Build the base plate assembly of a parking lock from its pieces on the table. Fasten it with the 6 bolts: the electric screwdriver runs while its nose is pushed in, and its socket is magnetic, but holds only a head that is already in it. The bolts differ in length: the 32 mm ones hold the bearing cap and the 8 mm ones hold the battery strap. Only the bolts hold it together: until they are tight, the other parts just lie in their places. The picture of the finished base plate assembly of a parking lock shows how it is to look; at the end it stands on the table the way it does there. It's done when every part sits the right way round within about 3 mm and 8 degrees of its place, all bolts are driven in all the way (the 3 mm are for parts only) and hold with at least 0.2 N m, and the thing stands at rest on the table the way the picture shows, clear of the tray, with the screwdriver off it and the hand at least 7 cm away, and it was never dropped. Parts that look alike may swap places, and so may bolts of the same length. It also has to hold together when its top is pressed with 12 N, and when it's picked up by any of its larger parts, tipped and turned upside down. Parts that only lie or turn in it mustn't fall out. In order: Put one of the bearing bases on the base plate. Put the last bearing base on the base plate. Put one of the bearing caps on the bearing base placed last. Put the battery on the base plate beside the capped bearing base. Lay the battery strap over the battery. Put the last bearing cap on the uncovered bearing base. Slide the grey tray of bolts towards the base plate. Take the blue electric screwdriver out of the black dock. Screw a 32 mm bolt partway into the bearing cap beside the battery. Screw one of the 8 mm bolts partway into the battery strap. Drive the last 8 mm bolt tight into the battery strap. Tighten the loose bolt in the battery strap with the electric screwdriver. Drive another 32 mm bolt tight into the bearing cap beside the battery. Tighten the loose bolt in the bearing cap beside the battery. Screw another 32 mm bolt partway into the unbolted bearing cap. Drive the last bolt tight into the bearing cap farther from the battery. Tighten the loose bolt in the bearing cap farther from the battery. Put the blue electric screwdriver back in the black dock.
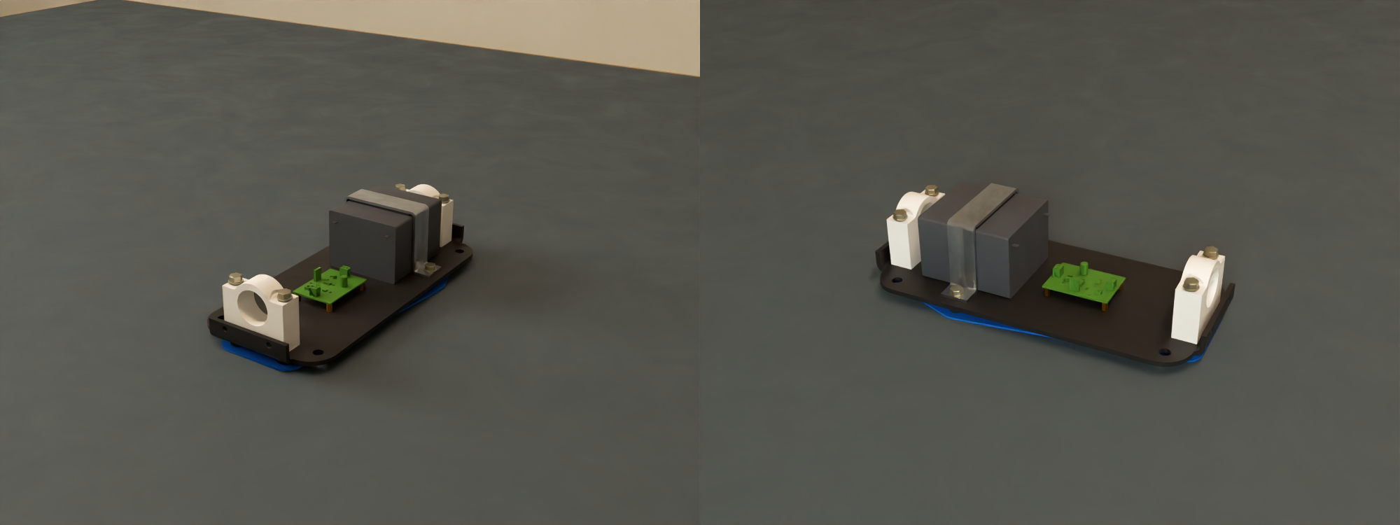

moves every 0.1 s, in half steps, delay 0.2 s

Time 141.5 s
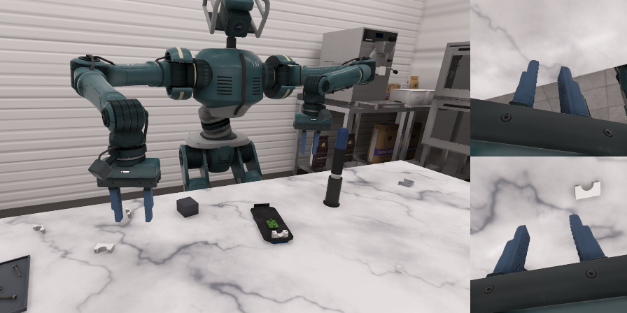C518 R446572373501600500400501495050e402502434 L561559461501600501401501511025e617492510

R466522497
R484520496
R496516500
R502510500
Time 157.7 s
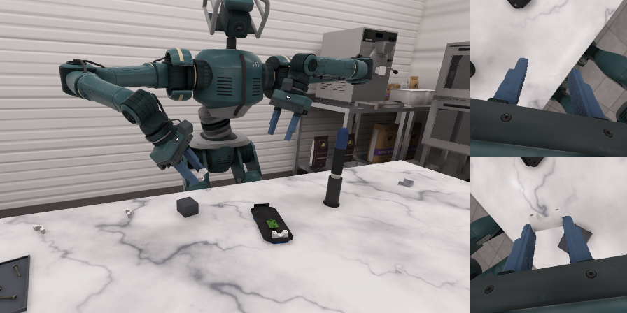C518 R480559410557579524484539409034e390505443 L530540444471595486431489571050e607492496

R574464562473460453500 L441484468481528510500
R569468557472466455500 L458502478487518507500
R550476543479476466500 L475512485492508503500
R531484527486486478500 L487512493
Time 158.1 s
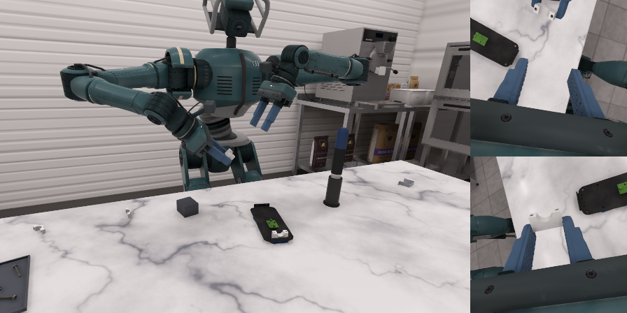C518 R499550426574559533530514406034e392509442 L514534435456588481458498591050e599494487

R517492514493492487500 L494510499500500500500
L498504500
R500500500500500500500
hold
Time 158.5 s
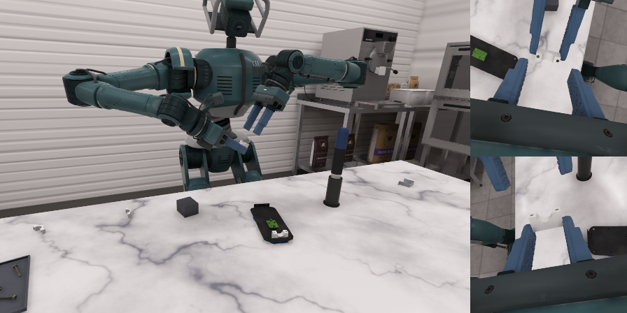C518 R505547431579550535541500409034e393511441 L511536434455587480460500591050e598495486

hold
hold
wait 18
L498504500
L496508498
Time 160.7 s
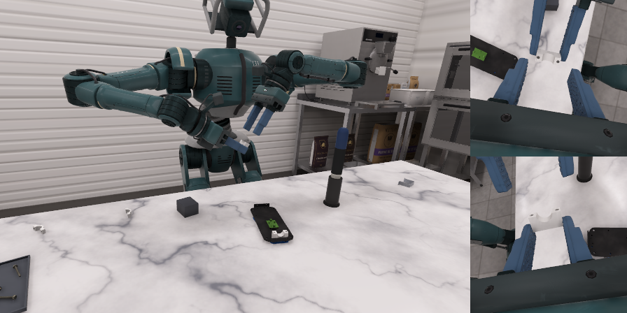C518 R505547431579550535541500409034e393511441 L511536434455587480460500591050e598495486

L492516495
L489524493500500502500
L487528493
L486526495
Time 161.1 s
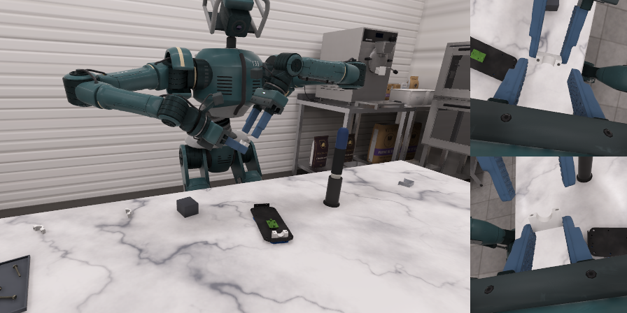C518 R505547431579550535541500409034e393511441 L510538433455587480460500591050e597496486

L488520497
L492512497
L496506498
hold
